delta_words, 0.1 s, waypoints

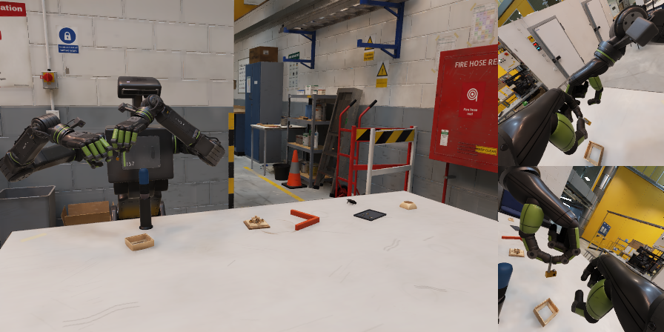R -434 216 1090, 50 86 -2, 79 -47 -40, 10, tips 17 30 107, 18 65 108, 6 44 74, -10 40 66, -21 39 60. L -414 191 1160, -18 94 -27, 21 31 93, 0, tips 17 -40 106, 19 -55 107, 7 -44 65, -10 -42 58, -22 -41 52. Base. Camera 468, 0 19 98, 100 -1 0

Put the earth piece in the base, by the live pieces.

R near 1 tipaway 0 close 1t500500500i500500499m500500499r500500500l500500500 L near 1 tipaway 0t500498499i501502498m500501501r500501501l500500500 B502532500
